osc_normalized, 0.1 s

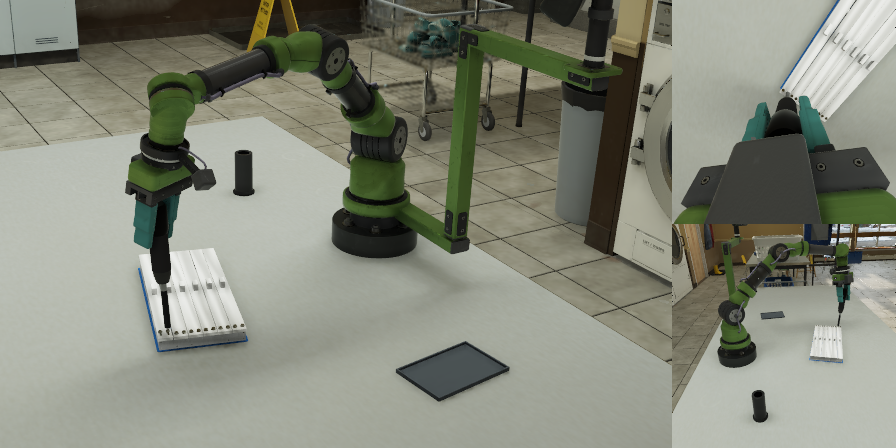R 518 188 953, 10 -16 -98, -87 -50 -1, 36. Camera 950 1445 1538, -47 -79 -40, -87 50 3

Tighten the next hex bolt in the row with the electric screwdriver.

[0.003, 0.000, -0.003, 0.000, 0.000, 0.000, 1.00]
